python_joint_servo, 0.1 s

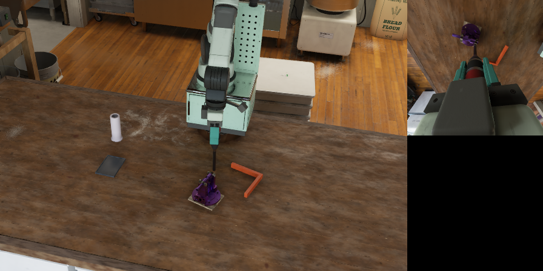R joints -23 23 -14 117 9 41 84, 409 54 263, 1 1 -100, -99 -16 -2, 37. Camera 1693 292 1228, -79 -17 -59, -23 97 3
arm.servo_j([-0.405, 0.395, -0.248, 2.036, 0.157, 0.716, 1.460])
arm.gripper.move(0.037)

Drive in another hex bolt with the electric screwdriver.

arm.servo_j([-0.434, 0.404, -0.258, 2.018, 0.134, 0.736, 1.499])
arm.gripper.move(0.000)
